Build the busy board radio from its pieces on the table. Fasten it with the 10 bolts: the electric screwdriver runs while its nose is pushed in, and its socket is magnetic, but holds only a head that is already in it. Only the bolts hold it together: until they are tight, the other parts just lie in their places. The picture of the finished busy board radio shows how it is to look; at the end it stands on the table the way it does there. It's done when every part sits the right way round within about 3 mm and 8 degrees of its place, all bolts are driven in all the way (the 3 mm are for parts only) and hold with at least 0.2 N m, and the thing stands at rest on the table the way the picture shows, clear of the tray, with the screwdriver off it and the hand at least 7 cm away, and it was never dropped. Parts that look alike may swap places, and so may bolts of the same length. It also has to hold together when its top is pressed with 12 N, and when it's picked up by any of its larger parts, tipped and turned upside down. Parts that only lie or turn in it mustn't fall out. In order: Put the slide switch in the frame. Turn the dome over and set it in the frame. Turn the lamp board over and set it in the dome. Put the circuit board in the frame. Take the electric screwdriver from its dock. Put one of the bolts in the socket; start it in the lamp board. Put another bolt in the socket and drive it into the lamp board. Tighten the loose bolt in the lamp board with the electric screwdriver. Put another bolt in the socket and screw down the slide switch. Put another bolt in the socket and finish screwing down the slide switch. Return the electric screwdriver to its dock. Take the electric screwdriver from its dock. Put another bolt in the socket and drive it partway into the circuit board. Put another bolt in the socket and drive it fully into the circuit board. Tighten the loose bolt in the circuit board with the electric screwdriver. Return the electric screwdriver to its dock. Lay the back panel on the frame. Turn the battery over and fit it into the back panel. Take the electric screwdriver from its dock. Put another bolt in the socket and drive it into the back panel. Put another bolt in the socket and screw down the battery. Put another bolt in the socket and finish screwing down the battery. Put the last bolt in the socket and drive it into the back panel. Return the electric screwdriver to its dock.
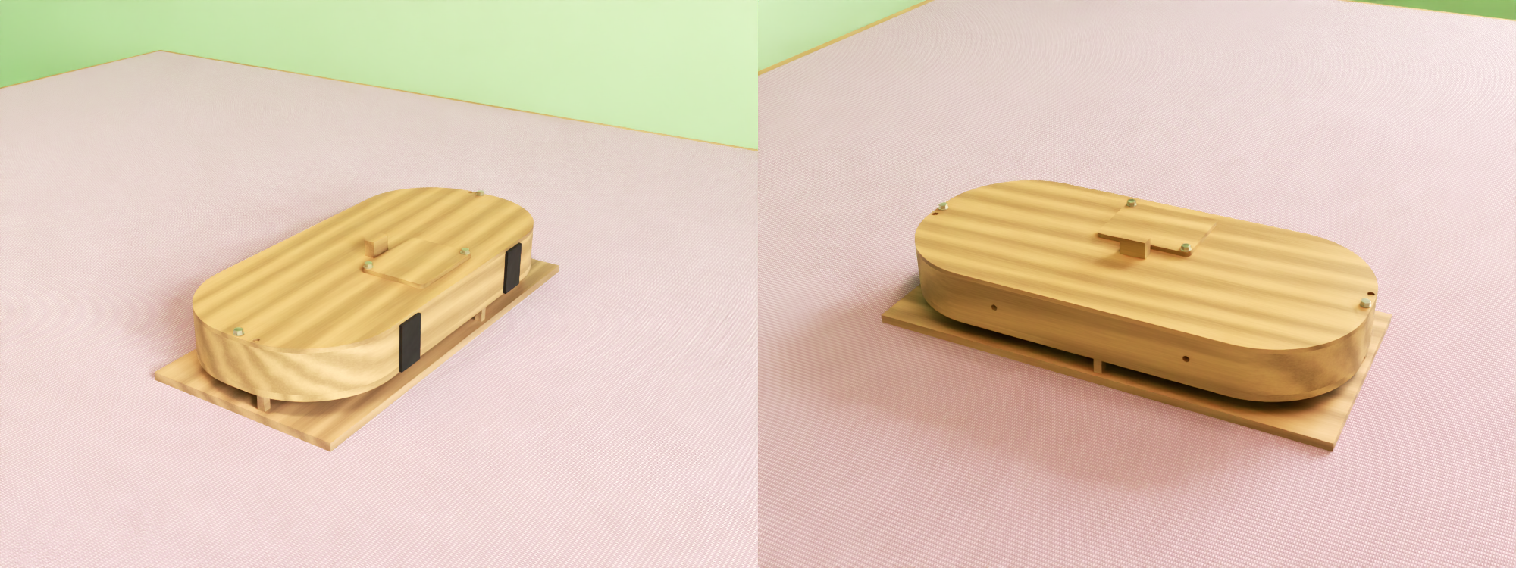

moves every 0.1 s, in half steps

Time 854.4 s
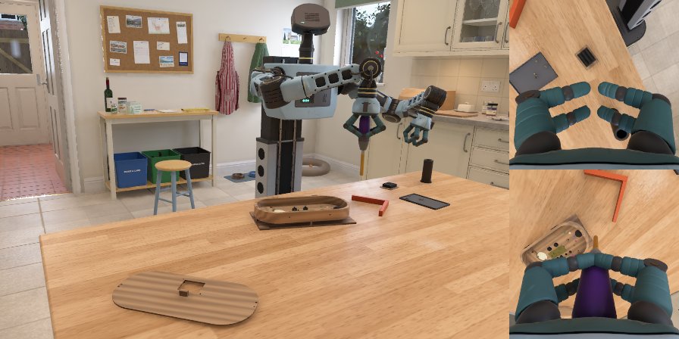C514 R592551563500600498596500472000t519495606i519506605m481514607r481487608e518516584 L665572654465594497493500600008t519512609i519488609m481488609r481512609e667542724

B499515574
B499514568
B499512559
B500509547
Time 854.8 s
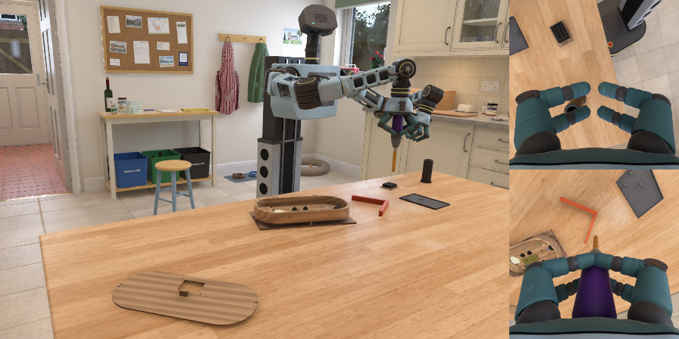C514 R621551577500600498600500490000t519495606i519506605m481514607r481487608e545516584 L676572681466594491475501597008t519512609i519488609m481488609r481512609e664542750

B500507532
B500504516
B500502510
B502502517
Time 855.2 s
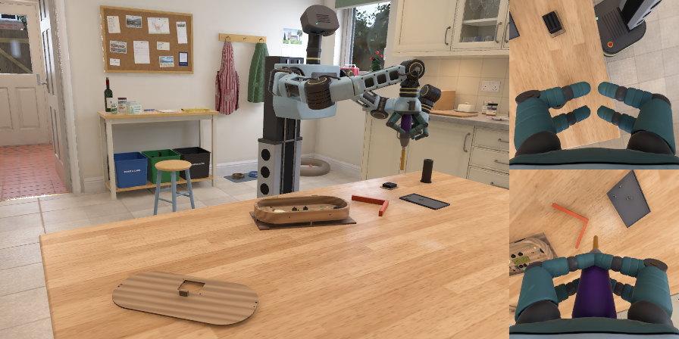C514 R628551582500600498600500496000t519495606i519506605m481514607r481487608e554516585 L677571688467594489470500595008t519512609i519488609m481488609r481512609e662542758

B503505531
B504509546
B505511559
B506513568
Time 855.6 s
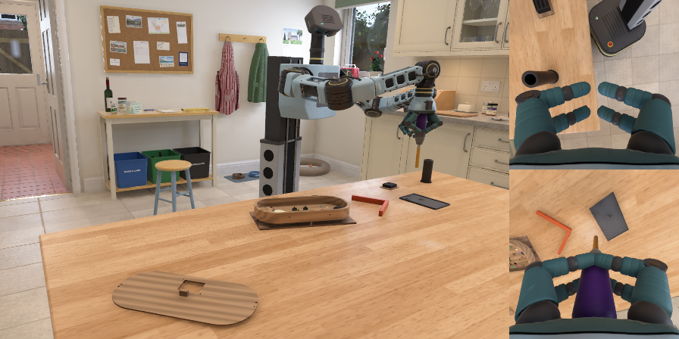C514 R648551595500600498600500510000t519495606i519506605m481514607r481487608e572516587 L682572707469594485457500590008t519512609i519488609m481488609r481512609e658542772

B506513574
B506514576
B506513575
B506513569
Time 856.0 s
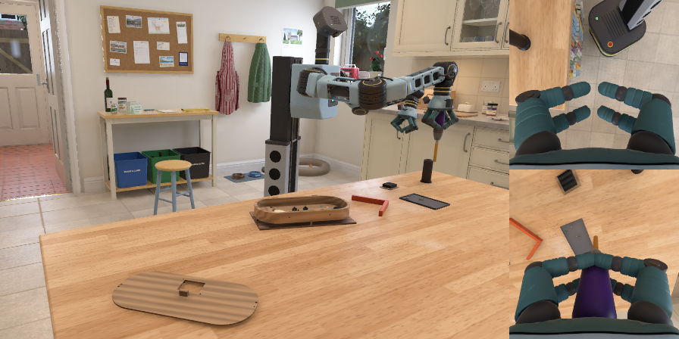C514 R675551621501600498595500531000t519495606i519506605m481514607r481487608e602516596 L684572737473594478438501579008t519512609i519488609m481488609r481512609e646542796

B506511560
B505509549
B503506535
B501504520
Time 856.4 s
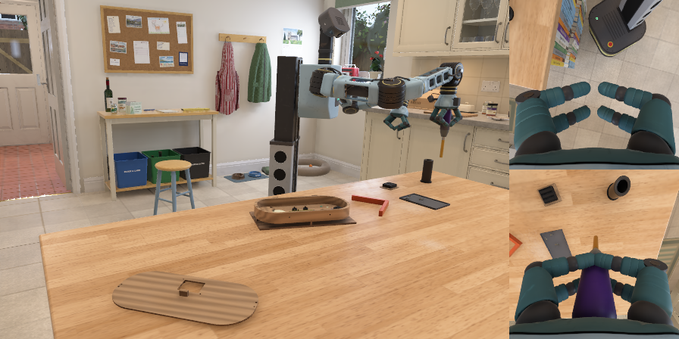C514 R688551638501600498590500543000t519495606i519506605m481514607r481487608e621516606 L682572755476594475429501570008t519512609i519488609m481488609r481512609e635542810

hold
hold
hold
hold
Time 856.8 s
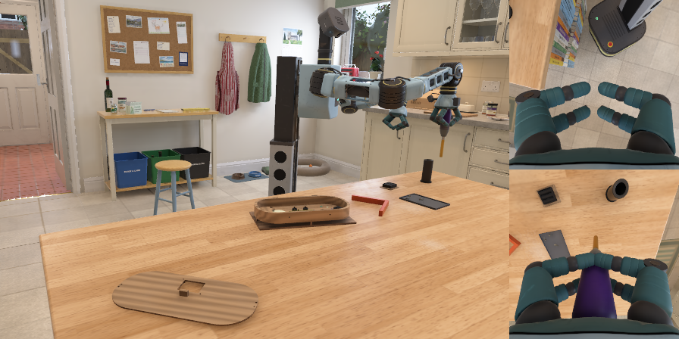C514 R688551639501600498590500543000t519495606i519506605m481514607r481487608e622516607 L681571755476594475429500570008t519512609i519488609m481488609r481512609e634542811

hold
hold
hold
hold
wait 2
